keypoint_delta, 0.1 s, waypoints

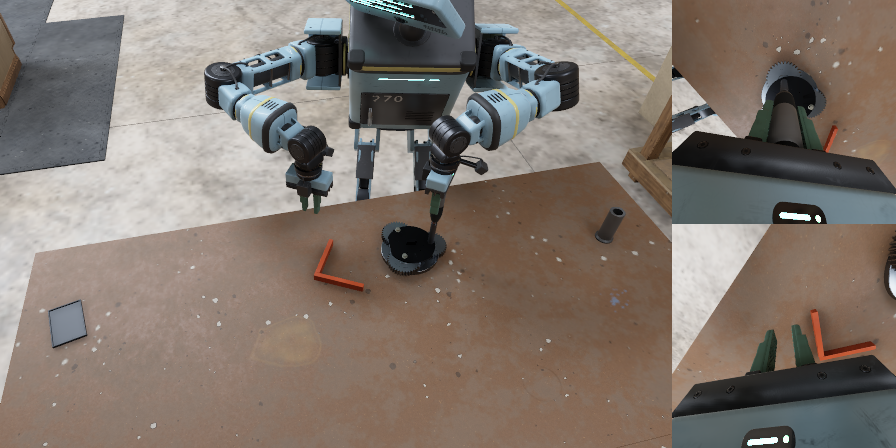R -74 964 971, 0 100 0, 94 0 -35, 23. L 245 903 915, 0 100 -1, -42 -1 -91, 30. Base. Camera 1078, -1 73 69, 100 1 0

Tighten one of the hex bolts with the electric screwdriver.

R501501499 L497485500507500514497499493 B500500500
